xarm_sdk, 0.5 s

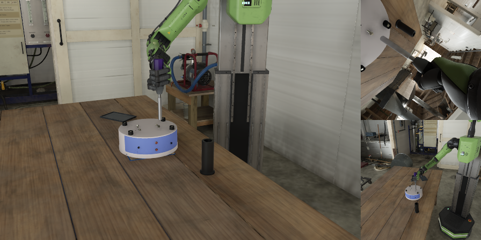R 541 -393 268, 82 -56 -11, 54 83 -12, 0, tips 36 65 102, 20 37 69, 5 37 68, -9 32 65. Base. Camera 1683 -237 508, -95 -4 -31, -4 100 -1
arm.set_servo_cartesian([540.7, -393.0, 267.9, -133.6, 80.7, -167.2])
arm.set_gripper_position(0)
arm.move_thumb(35.5, 65.4, 101.8)
arm.move_index(19.9, 36.8, 69.2)
arm.move_middle(5.4, 36.6, 68.4)
arm.move_ring(-9.4, 32.5, 64.6)
base.move(0.0, 0.0, 0.0)

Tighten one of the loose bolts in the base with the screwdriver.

arm.set_servo_cartesian([540.8, -399.5, 253.9, -135.3, 78.2, -171.8])
arm.move_thumb(34.2, 71.1, 97.4)
arm.move_index(21.1, 43.8, 56.2)
arm.move_middle(5.5, 44.5, 55.3)
arm.move_ring(-9.4, 40.5, 49.6)
